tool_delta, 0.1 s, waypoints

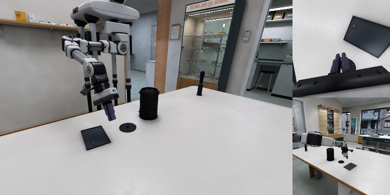R -142 289 532, 34 87 -35, -84 45 30, 6. Base. Camera 377, 1 34 94, 100 -3 0

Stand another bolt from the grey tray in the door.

R448472492526521438498 B500501500
